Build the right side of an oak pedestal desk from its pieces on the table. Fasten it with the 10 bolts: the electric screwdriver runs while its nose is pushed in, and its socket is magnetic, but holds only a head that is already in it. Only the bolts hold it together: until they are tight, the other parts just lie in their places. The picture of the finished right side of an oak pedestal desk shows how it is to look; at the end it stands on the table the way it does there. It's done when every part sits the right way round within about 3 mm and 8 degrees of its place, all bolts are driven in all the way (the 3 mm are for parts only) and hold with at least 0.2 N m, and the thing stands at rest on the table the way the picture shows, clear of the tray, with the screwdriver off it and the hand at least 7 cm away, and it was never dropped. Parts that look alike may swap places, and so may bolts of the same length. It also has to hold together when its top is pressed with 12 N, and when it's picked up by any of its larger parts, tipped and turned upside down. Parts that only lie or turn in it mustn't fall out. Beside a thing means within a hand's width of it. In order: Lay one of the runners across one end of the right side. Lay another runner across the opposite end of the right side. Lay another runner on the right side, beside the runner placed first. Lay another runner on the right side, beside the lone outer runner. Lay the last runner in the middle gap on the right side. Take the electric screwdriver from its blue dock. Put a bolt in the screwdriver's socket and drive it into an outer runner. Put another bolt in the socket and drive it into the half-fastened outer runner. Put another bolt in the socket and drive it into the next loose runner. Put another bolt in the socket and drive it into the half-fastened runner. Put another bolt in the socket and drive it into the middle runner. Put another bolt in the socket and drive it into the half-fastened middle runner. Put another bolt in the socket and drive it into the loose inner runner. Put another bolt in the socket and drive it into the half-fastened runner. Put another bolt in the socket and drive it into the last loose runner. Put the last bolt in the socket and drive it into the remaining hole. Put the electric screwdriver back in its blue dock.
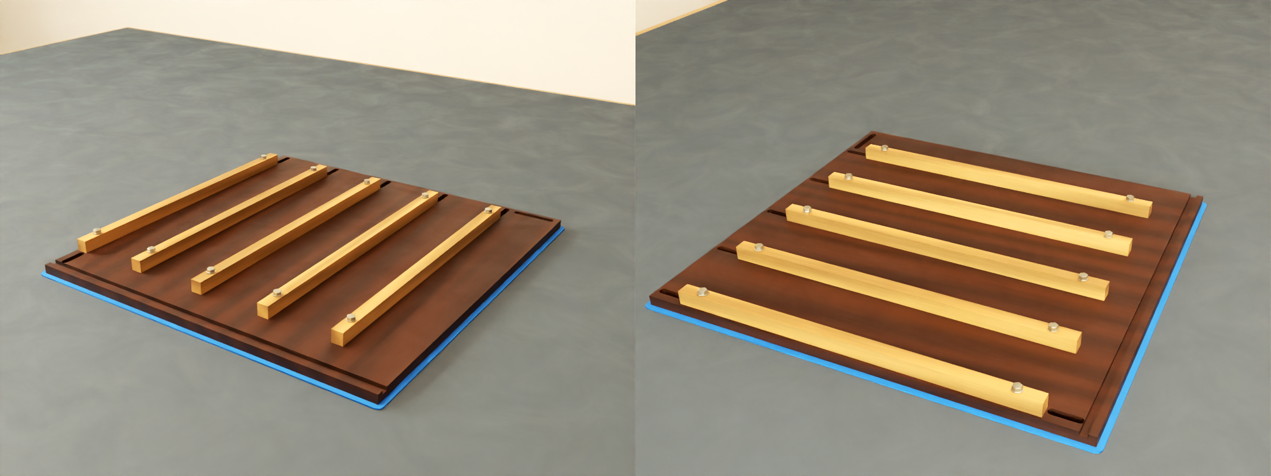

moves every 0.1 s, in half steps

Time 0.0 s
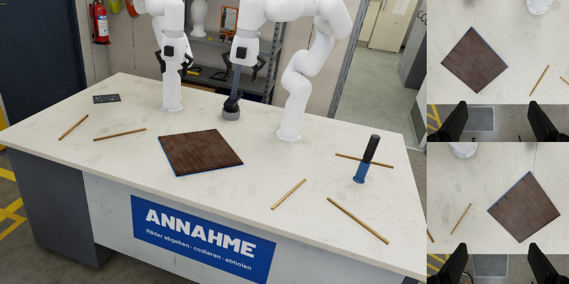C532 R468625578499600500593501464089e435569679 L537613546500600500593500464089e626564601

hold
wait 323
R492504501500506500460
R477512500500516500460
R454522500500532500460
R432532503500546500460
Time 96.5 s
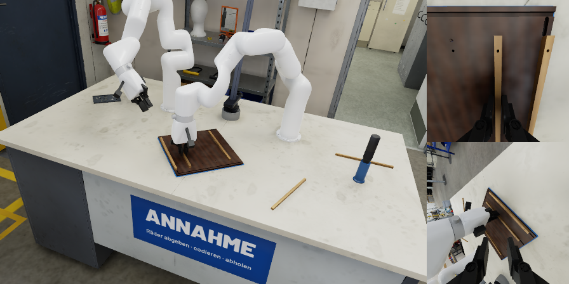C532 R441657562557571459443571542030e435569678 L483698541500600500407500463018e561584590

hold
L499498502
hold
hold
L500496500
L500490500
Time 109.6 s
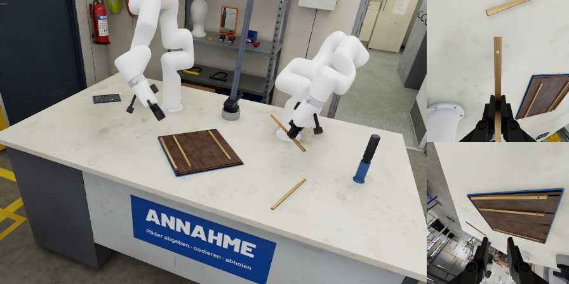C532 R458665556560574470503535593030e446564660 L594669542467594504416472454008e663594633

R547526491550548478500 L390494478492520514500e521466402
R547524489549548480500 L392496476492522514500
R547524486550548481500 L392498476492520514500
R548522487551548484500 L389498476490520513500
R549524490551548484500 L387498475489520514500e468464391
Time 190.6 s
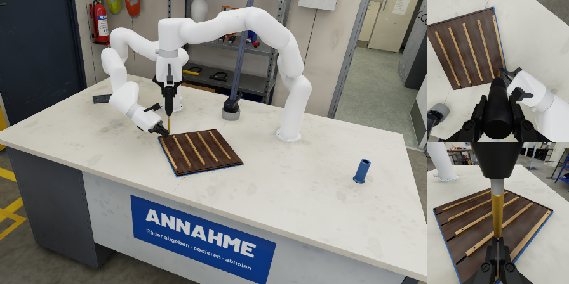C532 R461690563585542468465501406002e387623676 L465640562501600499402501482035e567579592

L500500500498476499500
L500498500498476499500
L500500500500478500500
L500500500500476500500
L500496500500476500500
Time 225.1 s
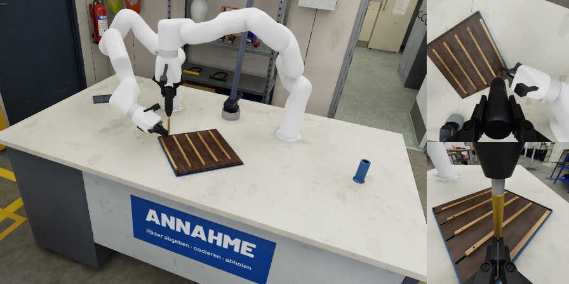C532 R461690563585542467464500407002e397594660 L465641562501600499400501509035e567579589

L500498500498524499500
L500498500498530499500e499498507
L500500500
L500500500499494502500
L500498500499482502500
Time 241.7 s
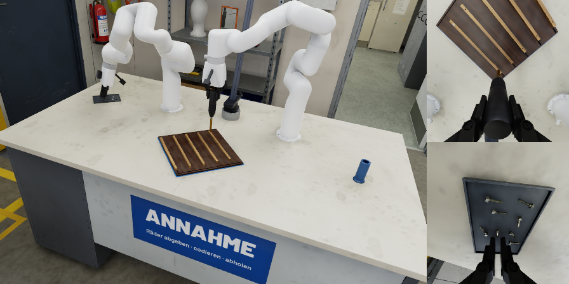C532 R360698674474596486546499411008e432585613 L512653591500600498407501536035e615563601

R500514500
L499498502
R500504500500500500492 L497498500
R500502500
L498498499
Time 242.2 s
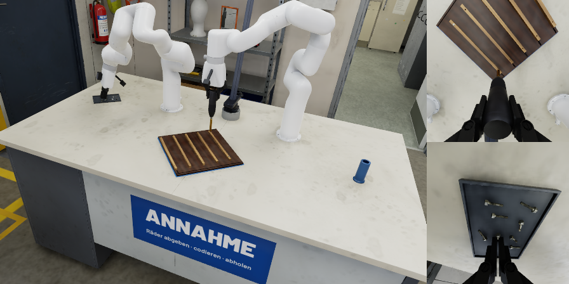C532 R360699674474596486546499411003e431586613 L512653591501600498407502536035e614563601

L500498497
L501496498
L503498500
hold
L499500502
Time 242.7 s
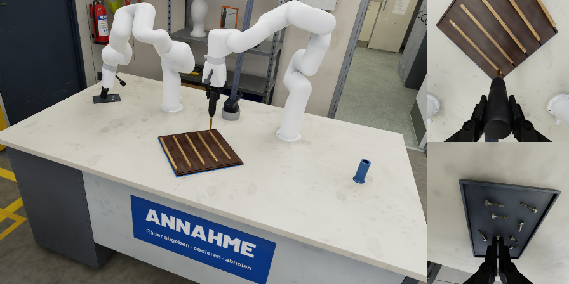C532 R360699674474596486546499411002e431586613 L512653591501600499407501536035e615563601

hold
hold
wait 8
R500492500 L500500500
R500474500 L501502498
R502458497501494498500 L503506500
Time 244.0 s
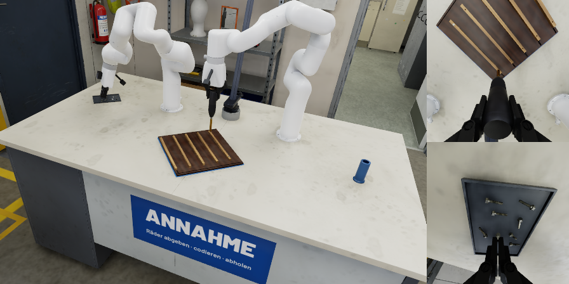C532 R360697674474595486546500411002e433585613 L512653591501600498407501536035e614563601

R511450489504482498500 L504510498
R523456474505466497500
R532474462508446493500 L503508500
R539490454509432492500e543498490 L504508501
R543496452508428493500 L504510501
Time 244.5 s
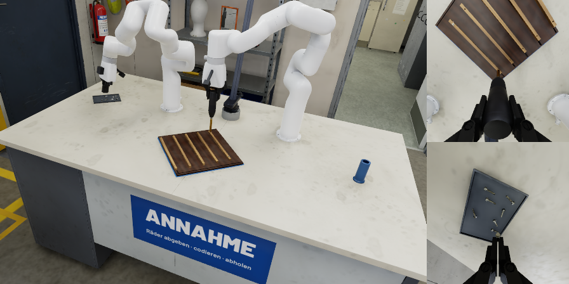C532 R366688667483597484576502435002e445582611 L512653591500600499407501536035e614563601

R545498452505426494500
R545498449502426494500 L503510500
R544500451502428494500
R544500451499428494500
R542498449495428496500
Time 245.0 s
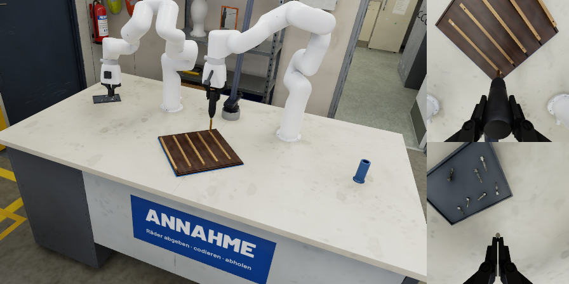C532 R378687654499598481600500497002e457580612 L512653591500600499407501536035e614563601

R544500448492426497500
R542500449491428495500
R542500449490428497500
R542498449487430497500 L503510500
R545500452484430498500
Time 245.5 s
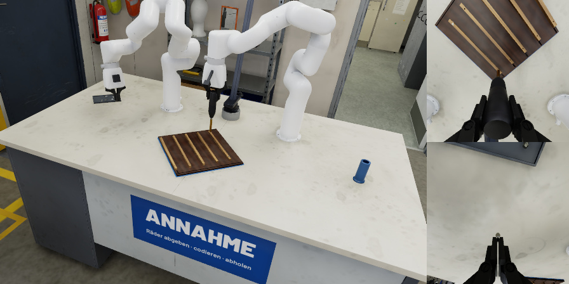C532 R390687640516596478580501560002e465577617 L512654591500600499407501536035e614563601

R545498452481430498500
R544498451480430500500
R541498451478432498500
R542498449476432499500
R542498449473434499500
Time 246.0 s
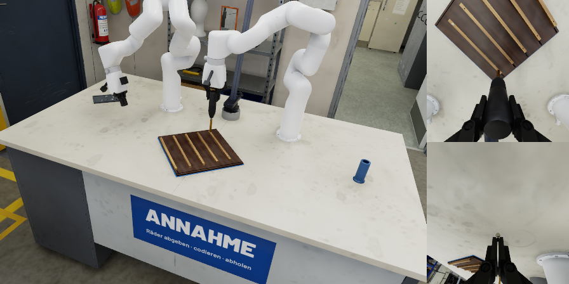C532 R400687629531592476534513593002e469573624 L512654590501600499407501536035e614563601

R544498448469434501500
R542500449469436501500
R542500449466434501500e485480542 L502510501
R545500449463436502500
R544500451460438502500 L502510501498500499500
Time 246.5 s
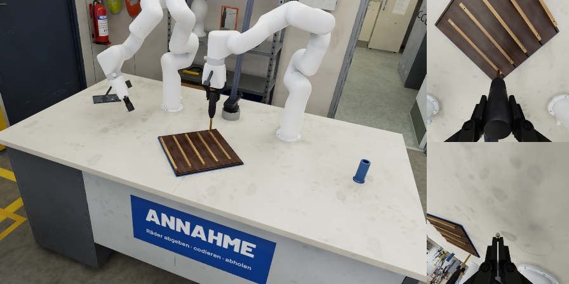C532 R413687614547584473470544585002e467568634 L512654591501600499407501536035e614563601

R542498449459440504500
R539496450459442504500
R539498450456444504500
R541500451455444503500
R543500452452446503500
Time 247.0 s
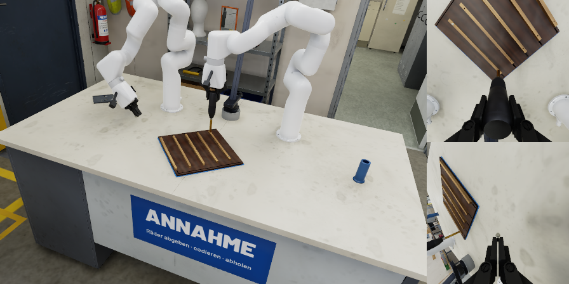C532 R423686601559575471436565541002e457565644 L512654591501600498407501536035e614563601

R540500452451448505500 L503510500
R540498452449450506500e419504564
R541498451447452506500e416514559
R542498449445452505500
R538496451445456505500
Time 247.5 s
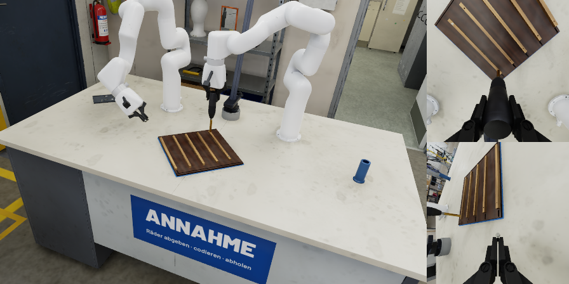C532 R434686588571564469430566474002e434567661 L512654591501600498407501536035e614563601

R538496451444458507500e418536530 L503510500
R541496451441458507500
R541498451439460506500
R541500451439464506500
R543504455442468506500e430560499
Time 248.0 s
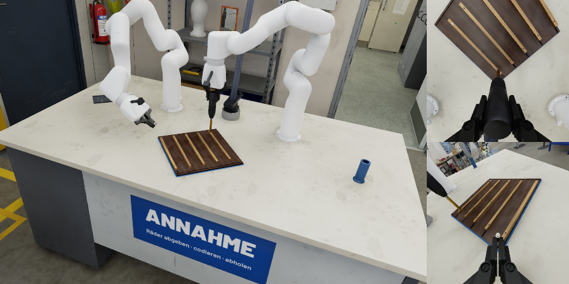C532 R445685575581550468449532420002e410581667 L512655591501600498407501536035e614563601

R545506459449474506500 L504510501
R548510464463482504500
R548516471480492502500
R544518479492496501500
R537516486 L503510500
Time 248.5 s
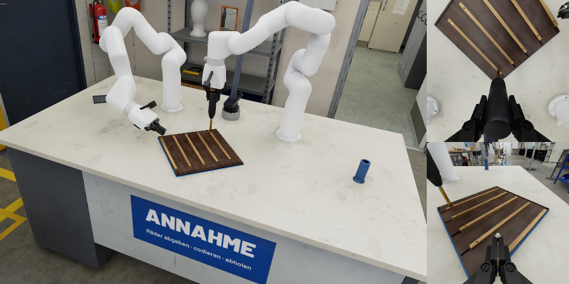C532 R457688565585541468464501407002e398593662 L512655591501600498407501536035e614563601

R523510490
hold
L503510500
hold
hold
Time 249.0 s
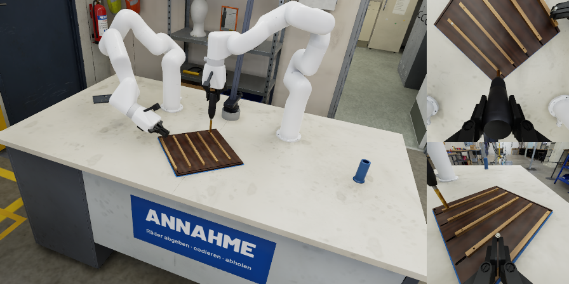C532 R461690563585542468464500407002e397595660 L512655591501600498407501536035e614563601

R500500500
L504510501
hold
hold
hold
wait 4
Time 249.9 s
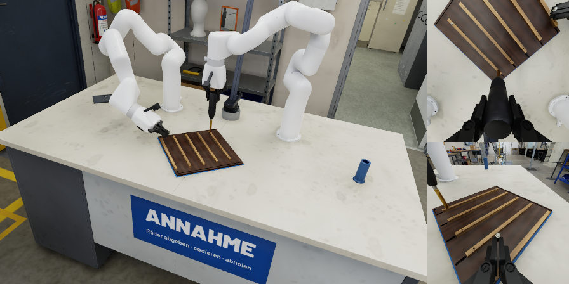C532 R461690563585542468464501407002e397595660 L512655591500600498407501536035e614563601

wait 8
L503506500
L503492500
L501478498
L500466500
L488456496
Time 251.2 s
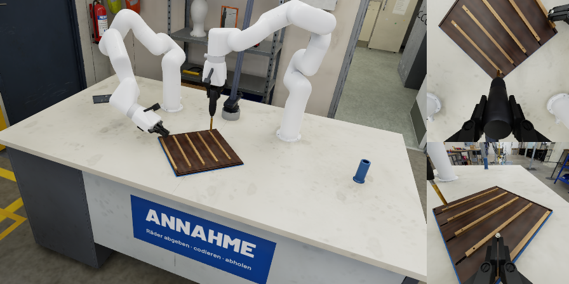C532 R461690563585542468464501407002e397595660 L512651590501600498407502536035e615563602

L471462488500496500500
L457470474500494500500
L438470462500492500500
L426472455500490500500
L421476451500490500500
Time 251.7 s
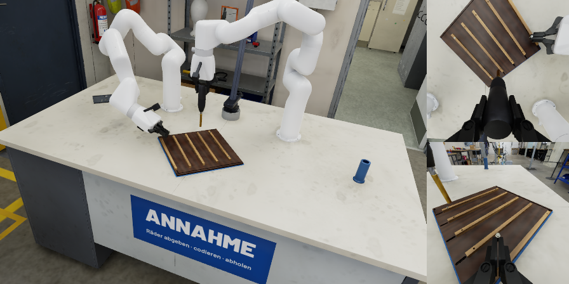C532 R461690563585542468464501407002e397595660 L498643582502600499404502529035e603564599

L422478454499490502500
L418476449499490502500
L418476449499490502500
L422476454500490503500
L422474460500490503500
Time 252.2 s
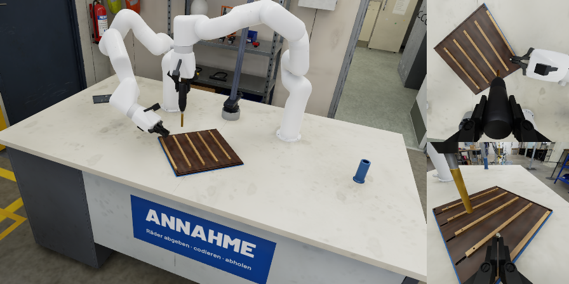C532 R461690563585542468464501407002e397595660 L476637569501600499402501521035e582570594

L430476460500490500500
L443480468500492500500
L458484480499494502500
L475488486
L488492493
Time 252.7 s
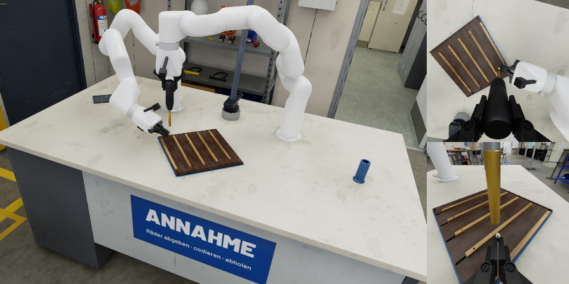C532 R461690563585542468464501407002e397595660 L465634563501600499401502515035e567579589

hold
hold
hold
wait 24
L500506500
L499516502
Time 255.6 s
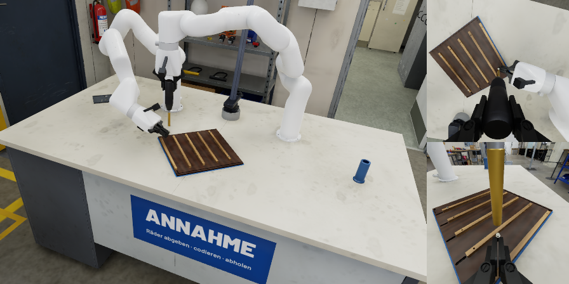C532 R461690563585542468464501407002e397595660 L465634563501600498401501515035e567579589

L500522500
L500520500
L500514500
L500512500
L500506500
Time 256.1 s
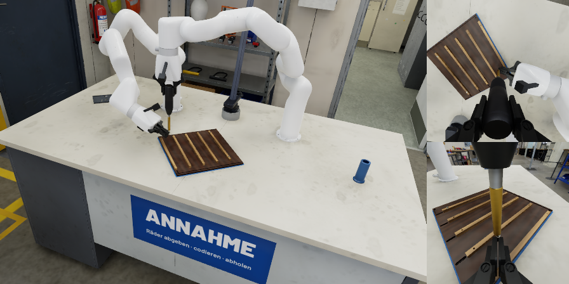C532 R461690563585542468464501407002e397595660 L465639563501600498401501515035e567579589

L500504500
L500500500500490500500
L500500500500478500500
L500500500500490500500
L500498500500514500500
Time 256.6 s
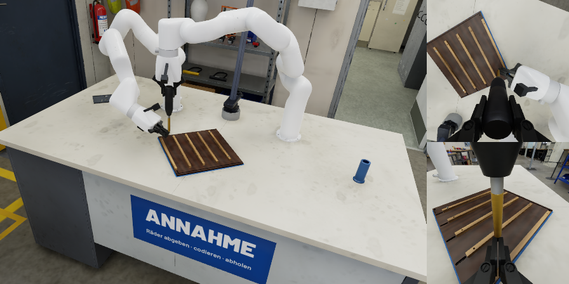C532 R461690563585542468464501407002e397595660 L465640563501600498400501507035e567579590

L500500500500528500500
L500500500500530500500
L500498500500510500500
L500496500500486500500
L500498500500482500500
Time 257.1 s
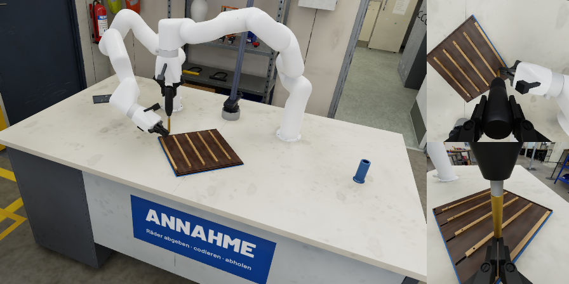C532 R461690563585542468464501407002e397595660 L465640563501600498402501519035e568579589

hold
hold
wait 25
R500500500500500500514
R500500500500500500503
R492496504
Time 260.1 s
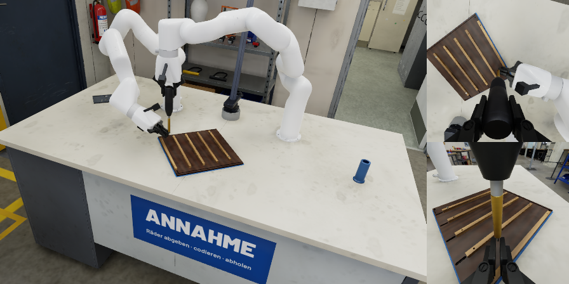C532 R461690563585542468464501407006e397595660 L465640563501600498401501515035e568579589

R475490509e513484513
R455484518503502502500
R436480533512502504500
R422484551522504507500 L508498496
R417490564533508513500e580426514 L523500487500502500500
